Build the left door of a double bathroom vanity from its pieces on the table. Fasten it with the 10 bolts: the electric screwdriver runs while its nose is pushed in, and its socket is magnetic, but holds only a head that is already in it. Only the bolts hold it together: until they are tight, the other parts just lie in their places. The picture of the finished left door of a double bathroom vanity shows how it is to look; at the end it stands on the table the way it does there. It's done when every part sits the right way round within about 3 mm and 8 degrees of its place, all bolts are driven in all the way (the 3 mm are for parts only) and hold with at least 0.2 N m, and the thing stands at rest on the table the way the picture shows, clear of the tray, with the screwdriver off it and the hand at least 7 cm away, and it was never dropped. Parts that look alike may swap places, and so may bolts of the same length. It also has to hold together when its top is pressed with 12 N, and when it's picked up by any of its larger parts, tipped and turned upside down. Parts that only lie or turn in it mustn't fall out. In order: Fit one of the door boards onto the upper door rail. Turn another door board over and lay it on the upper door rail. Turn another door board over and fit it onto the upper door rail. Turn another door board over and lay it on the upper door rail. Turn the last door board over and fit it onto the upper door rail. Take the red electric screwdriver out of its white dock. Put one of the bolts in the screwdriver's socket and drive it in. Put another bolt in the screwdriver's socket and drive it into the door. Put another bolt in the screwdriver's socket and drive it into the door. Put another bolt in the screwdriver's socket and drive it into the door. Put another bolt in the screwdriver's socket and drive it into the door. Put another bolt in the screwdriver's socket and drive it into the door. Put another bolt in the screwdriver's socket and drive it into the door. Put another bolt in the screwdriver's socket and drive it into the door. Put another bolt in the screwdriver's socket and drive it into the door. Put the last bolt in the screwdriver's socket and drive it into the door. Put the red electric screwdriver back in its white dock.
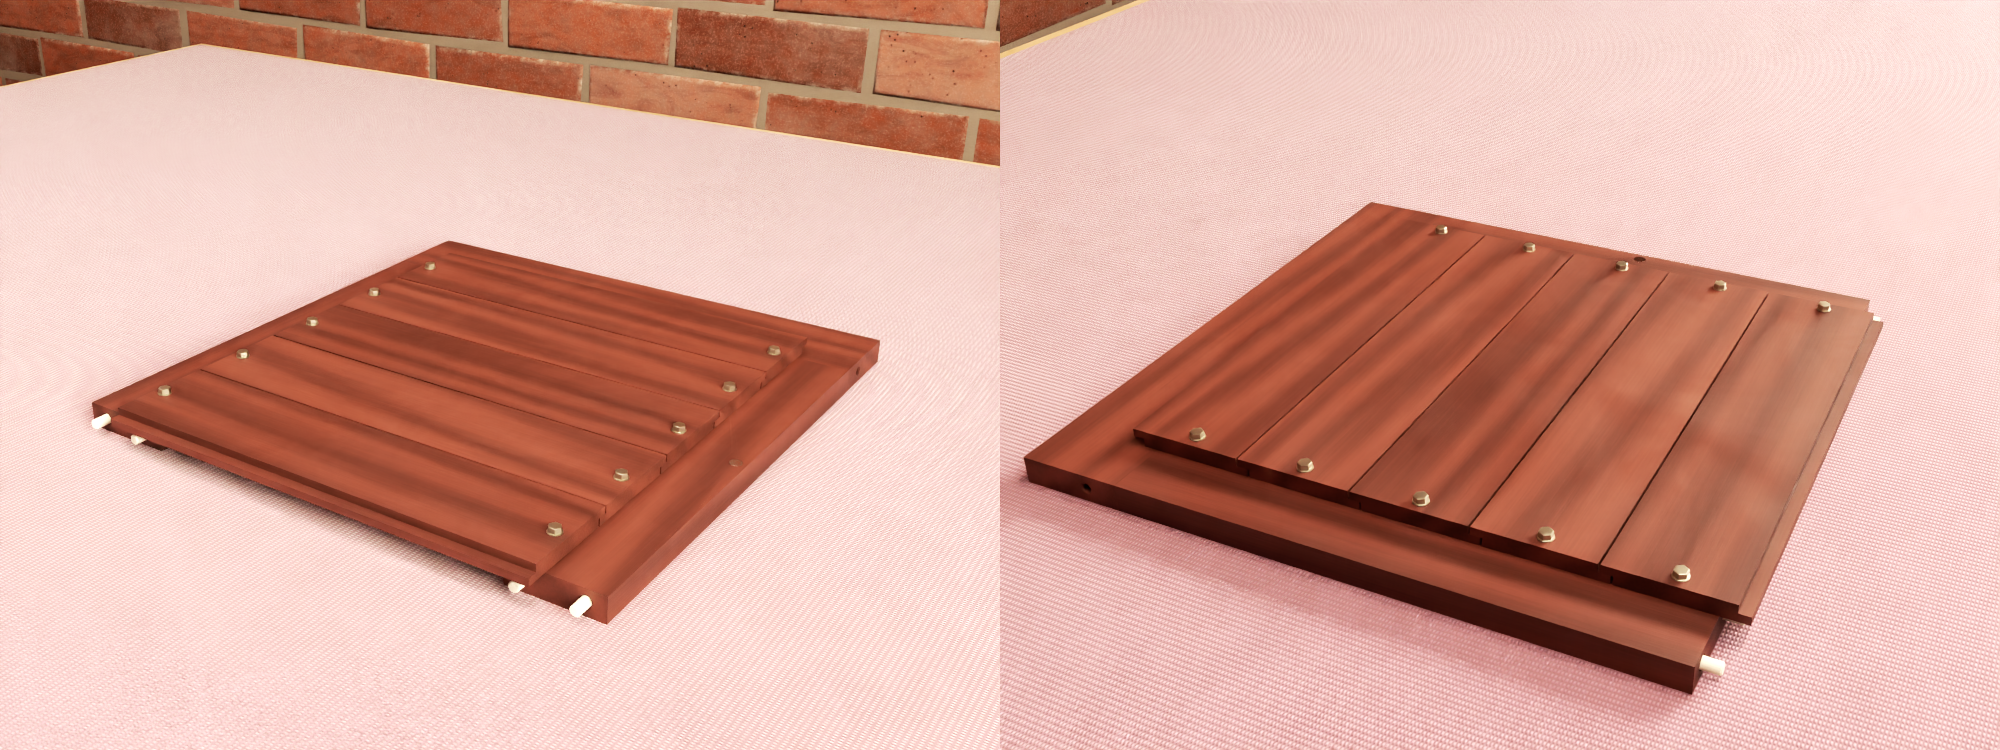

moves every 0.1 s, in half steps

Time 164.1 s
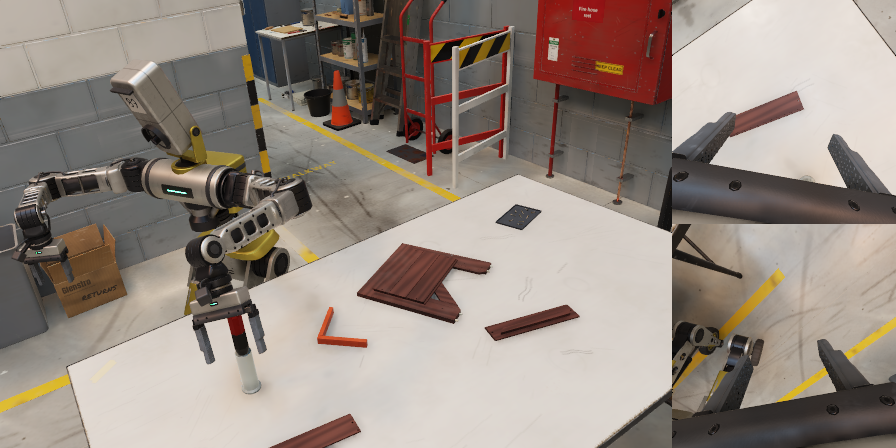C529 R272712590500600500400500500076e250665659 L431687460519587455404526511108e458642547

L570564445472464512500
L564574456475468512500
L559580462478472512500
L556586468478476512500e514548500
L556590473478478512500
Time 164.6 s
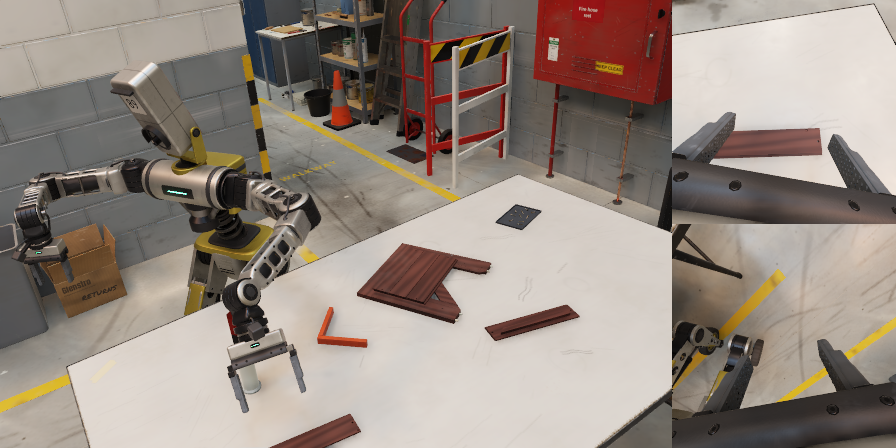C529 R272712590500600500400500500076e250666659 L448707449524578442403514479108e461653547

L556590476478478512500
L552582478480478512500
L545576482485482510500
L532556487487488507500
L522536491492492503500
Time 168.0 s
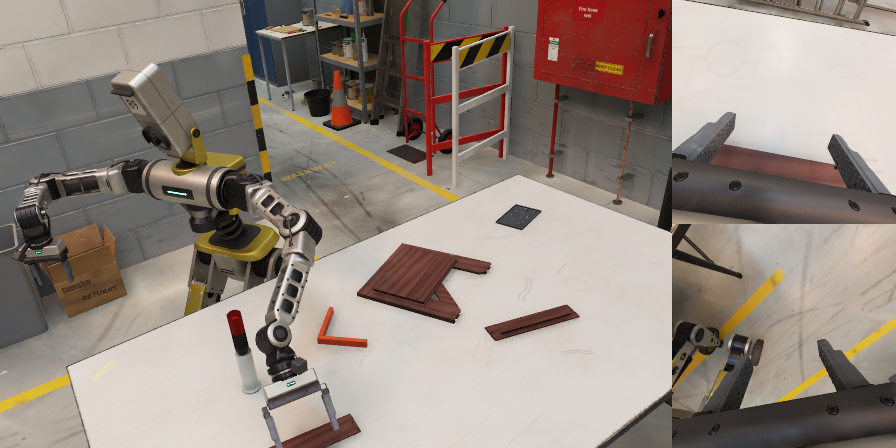C529 R272712590500600500400500500076e250666659 L461728443528570435408501461108e461664545

L499518499
L500532497
L501544499
L500544500
L499538501500500503500
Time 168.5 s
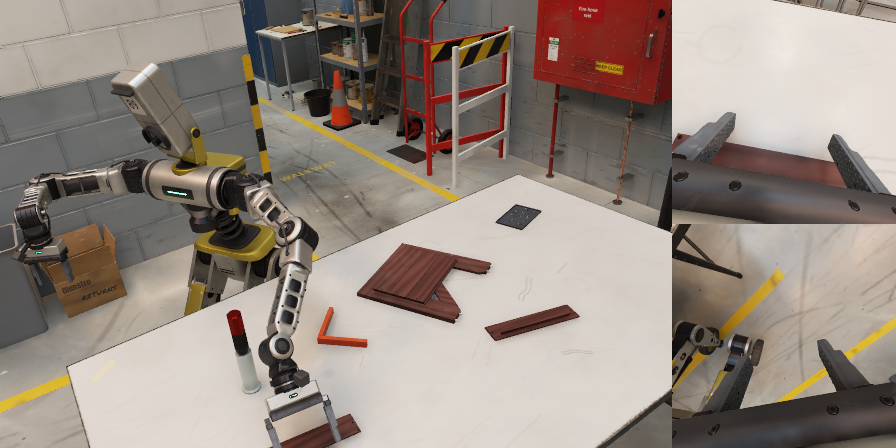C529 R272712590500600500400500500076e250666659 L461737443528571435408501461108e457668543

L500526500
L500518500
L499512501
L499506501
L499502501
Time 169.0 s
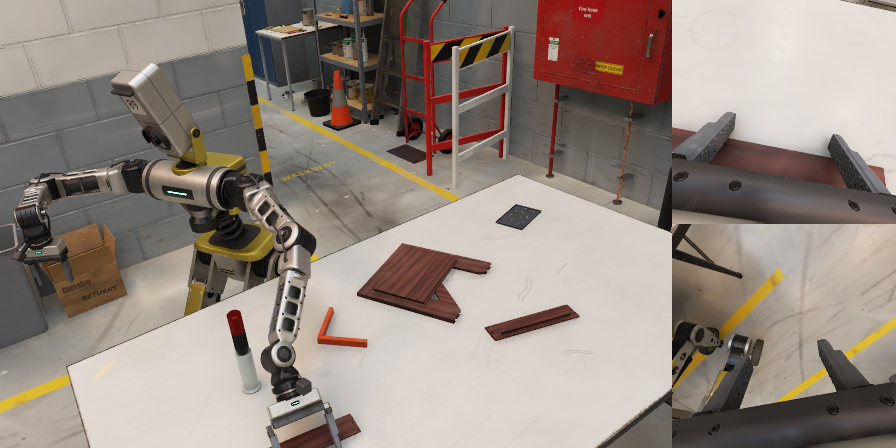C529 R272712590500600500400500500076e250666659 L461741443527571435408500461108e456670543

L497502503
L497502509
L498502517
L496502527506498503500
L492504537510498504500
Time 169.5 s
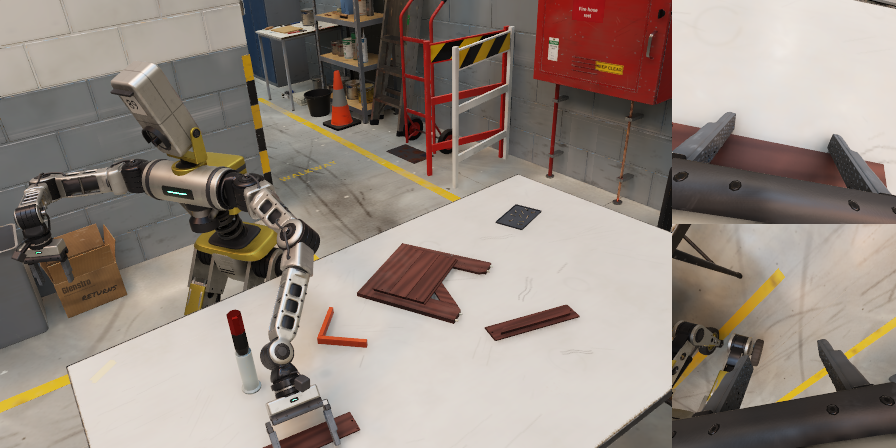C529 R272712590500600500400500500076e250666659 L460741447527572436408500461108e459669544

L491504544514500505500
L491504550516500507500
L490504554517500508500
L488504555517500508500
L488504553516500507500
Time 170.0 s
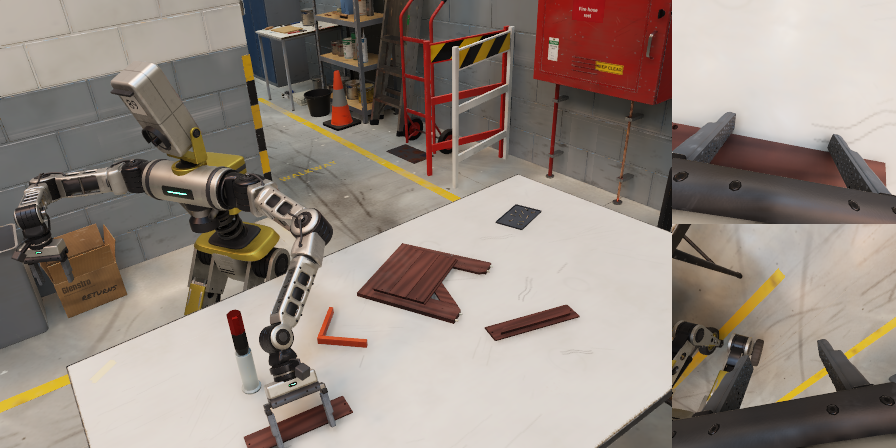C529 R272712590500600500400500500076e250666659 L457742460522581446408500461108e468666550

L490504548514500505500
L492504537511500505500
L496504524509500503500
L499504513
L500502506
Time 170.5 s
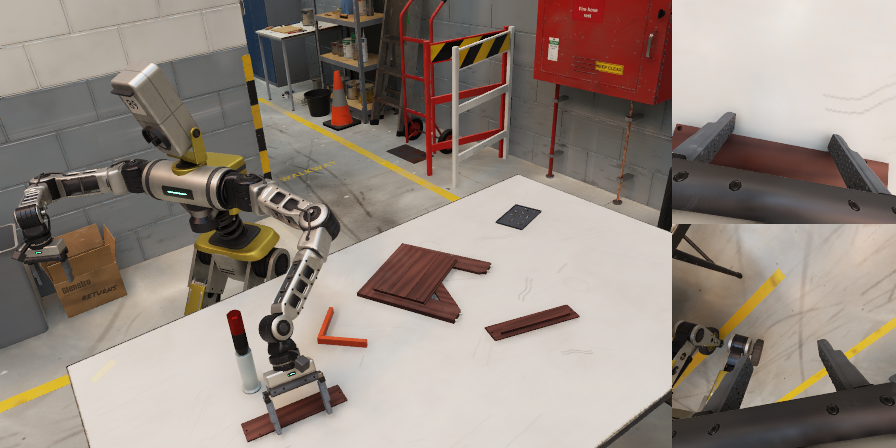C529 R272712590500600500400500500076e250666659 L456742468520586453408500461108e472665554

hold
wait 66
L500500500
L501498499
L501488496
L500474494500500500468
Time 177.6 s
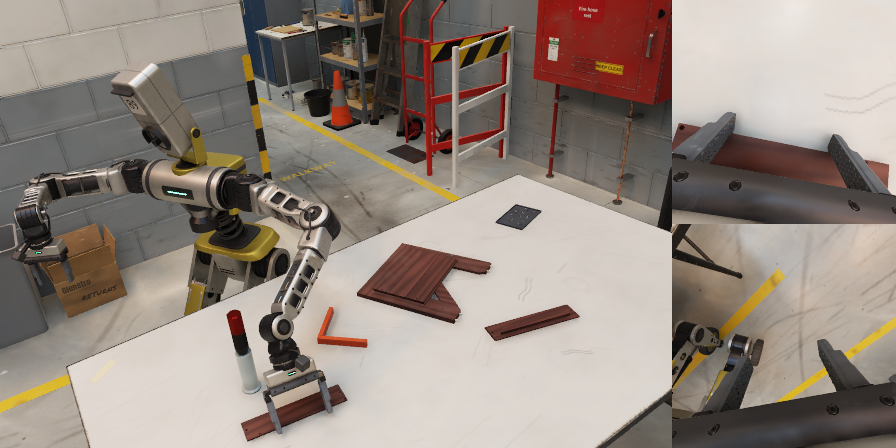C529 R272712590500600500400500500076e250666659 L456741468520587454408500461108e472665554

L500464497503506500500
L501458501504514498500
L504458507510526496500
L507464513517540494500
L509474517520552494500
